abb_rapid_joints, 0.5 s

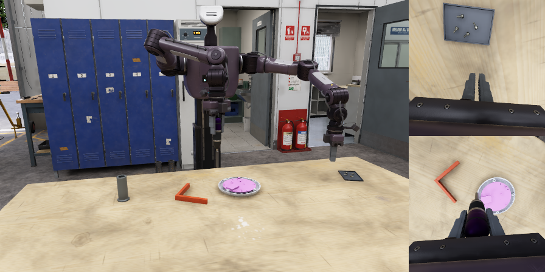R joints 110 17 -116 82 -72 21 124, 542 -87 1024, 0 0 -100, -50 86 0, 34. L joints 79 56 -103 62 -67 4 -12, 521 460 855, 0 0 -100, 94 -34 0, 6. Torso joints 787. Base. Camera 1615 -345 1273, -95 18 -24, 19 98 -2
T_ROB_R: MoveAbsJ [109.8,17.2,-116.2,82.4,-72.4,21.0,124.1], vmax, fine, tool0;
T_ROB_R: g_MoveTo 34.4;
T_ROB_L: MoveAbsJ [78.6,56.1,-102.5,62.2,-67.0,4.4,-12.4], vmax, fine, tool0;
T_ROB_L: g_MoveTo 5.9;
Set_torso [787.0];
Set_base [0.0,0.0,0.0];

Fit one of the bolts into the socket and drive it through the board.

T_ROB_R: MoveAbsJ [109.9,18.2,-116.3,83.0,-72.2,21.0,123.7], vmax, fine, tool0;
T_ROB_R: g_MoveTo 0.0;
T_ROB_L: MoveAbsJ [78.9,56.0,-102.5,63.1,-67.7,3.6,-11.4], vmax, fine, tool0;
T_ROB_L: g_MoveTo 8.0;
Set_base [-1.0,90.0,0.1];
